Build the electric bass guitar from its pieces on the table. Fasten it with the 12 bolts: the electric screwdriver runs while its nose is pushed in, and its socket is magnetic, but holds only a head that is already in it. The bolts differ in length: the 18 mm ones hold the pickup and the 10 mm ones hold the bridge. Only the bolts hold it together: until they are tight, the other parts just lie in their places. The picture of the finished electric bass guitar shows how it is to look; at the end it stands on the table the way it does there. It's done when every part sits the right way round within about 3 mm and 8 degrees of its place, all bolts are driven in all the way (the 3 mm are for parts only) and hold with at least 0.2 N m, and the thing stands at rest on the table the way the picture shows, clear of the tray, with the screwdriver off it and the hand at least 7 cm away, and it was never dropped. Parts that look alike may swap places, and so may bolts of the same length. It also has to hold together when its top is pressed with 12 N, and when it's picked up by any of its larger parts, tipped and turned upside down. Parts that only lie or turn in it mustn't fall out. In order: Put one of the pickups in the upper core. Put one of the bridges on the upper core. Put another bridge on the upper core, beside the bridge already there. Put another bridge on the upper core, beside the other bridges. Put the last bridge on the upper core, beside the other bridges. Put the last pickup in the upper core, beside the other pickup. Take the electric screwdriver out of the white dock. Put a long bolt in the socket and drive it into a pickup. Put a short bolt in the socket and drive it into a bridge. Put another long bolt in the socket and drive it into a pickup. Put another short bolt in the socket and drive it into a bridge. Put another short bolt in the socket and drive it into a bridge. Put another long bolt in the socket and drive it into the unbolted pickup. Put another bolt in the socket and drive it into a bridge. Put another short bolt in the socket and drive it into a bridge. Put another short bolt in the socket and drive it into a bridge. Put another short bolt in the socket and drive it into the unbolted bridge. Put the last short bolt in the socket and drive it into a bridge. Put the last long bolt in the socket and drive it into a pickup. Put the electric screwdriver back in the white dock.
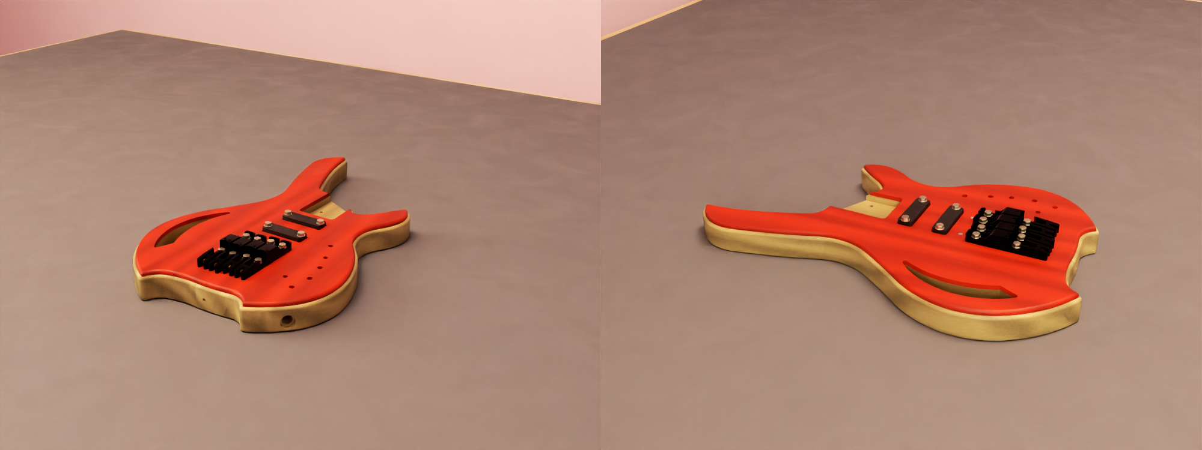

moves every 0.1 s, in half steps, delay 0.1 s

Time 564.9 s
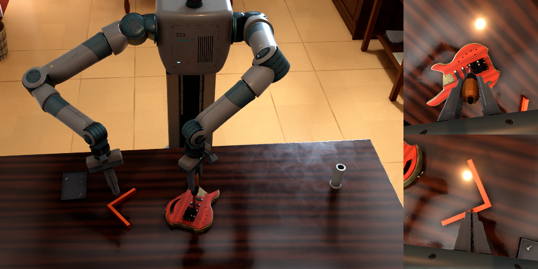C544 R432876555525593475406518472002e351800627 L501848541501600499442500419027e563739583

R645488466471468491500e555546446 L501508502
R645488466471468493500
R647488464469468492500
R647490464468470494500
R646492466468470494500e577552447
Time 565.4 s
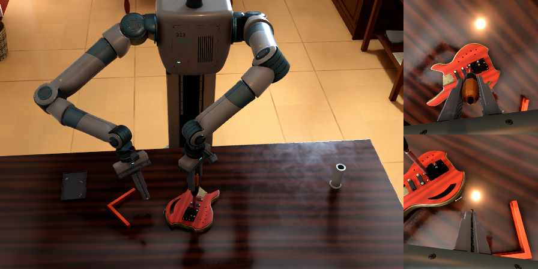C544 R462874547537585463416514447002e364811615 L501848541501600500442500419027e563739583

R644498468466472496500
R636504468466472496500 L501508502
R616516473470476497500e571550470
R588526479474480498500
R552532488
